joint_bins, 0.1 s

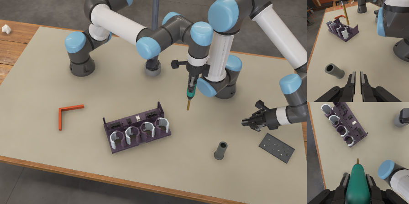R joints 55 32 48 80 90 -30, 360 239 1111, -1 0 -100, -100 8 1, 36. L joints -54 -1 117 73 72 10, 386 511 941, -12 -70 -70, -95 28 -11, 10. Camera 1122 219 2011, -58 -11 -81, -19 98 0

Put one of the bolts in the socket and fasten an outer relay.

128 128 128 128 128 128 79 126 129 129 145 134 127 29
